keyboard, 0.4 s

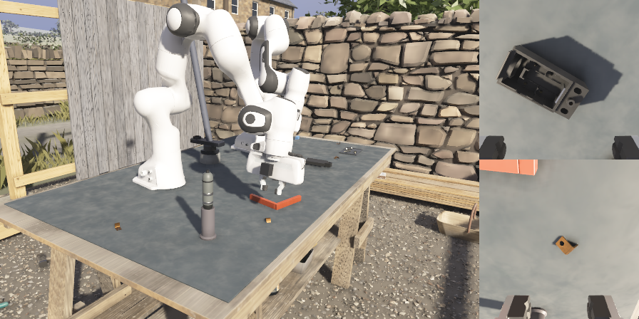R 106 391 1078, -13 98 -16, 75 -1 -66, 40. L 200 310 1533, -21 98 -4, -19 0 98, 76. Camera 490, 0 27 96, 100 -2 0

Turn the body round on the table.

L> f6 s2 k1 e4 l1
